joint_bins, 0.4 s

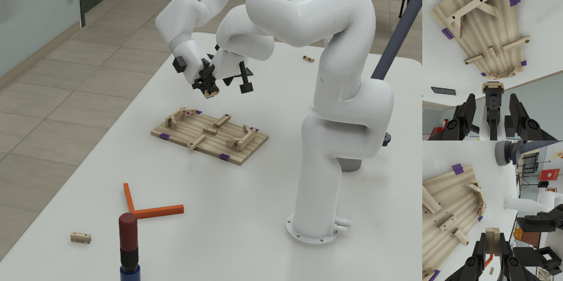R joints 17 27 -1 105 47 91 128, 416 -36 160, -66 56 -50, -39 32 86, 21. L joints 85 -18 -40 147 -39 21 -143, 379 -7 202, 38 -32 -87, 64 77 0, 55. Camera 65 1464 896, 19 -84 -51, -97 -24 4

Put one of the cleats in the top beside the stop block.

128 128 128 128 128 128 128 0 129 135 125 127 130 122 127 159
